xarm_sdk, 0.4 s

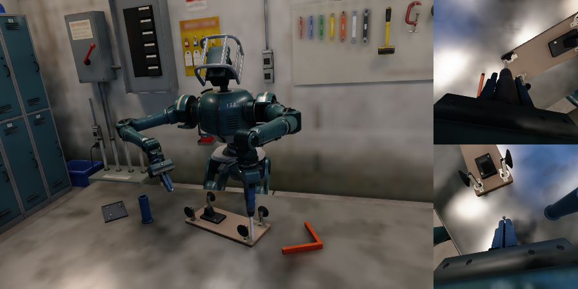R 444 -133 83, 29 51 -81, 89 -46 3, 2. L 618 272 165, 1 -1 -100, -86 -51 -1, 36. Base. Camera 1493 541 677, -87 -36 -32, -35 93 -10
right.set_servo_cartesian([444.0, -132.7, 83.3, 178.2, -35.7, 63.4])
right.set_gripper_position(14)
left.set_servo_cartesian([618.3, 272.2, 164.6, -179.6, -0.6, -59.5])
left.set_gripper_position(276)
base.move(0.0, 0.0, 0.0)

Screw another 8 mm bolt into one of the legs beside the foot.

right.set_servo_cartesian([441.7, -123.8, 84.6, 180.1, -37.0, 60.5])
right.set_gripper_position(0)
left.set_servo_cartesian([618.4, 272.3, 159.6, -179.6, -0.7, -59.4])
left.set_gripper_position(0)
